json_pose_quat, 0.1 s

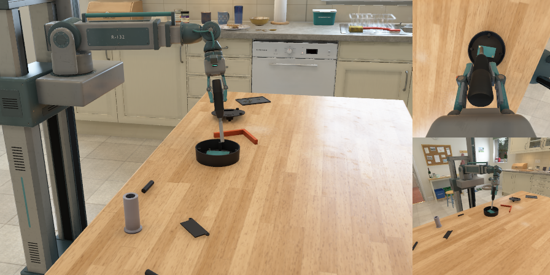R 580 29 209, 19 -35 -92, -95 -29 -8, 33. Base. Camera 947 -1537 674, -24 90 -36, 97 25 -2
{"arm": {"position": [0.580, 0.029, 0.209], "rotation": [0.084, 0.781, -0.591, 0.182], "gripper": 0.033}, "base": [0.000, 0.000, 0.000]}

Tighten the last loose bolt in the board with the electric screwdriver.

{"arm": {"position": [0.557, 0.029, 0.215], "rotation": [0.068, 0.786, -0.606, 0.103], "gripper": 0.023}}
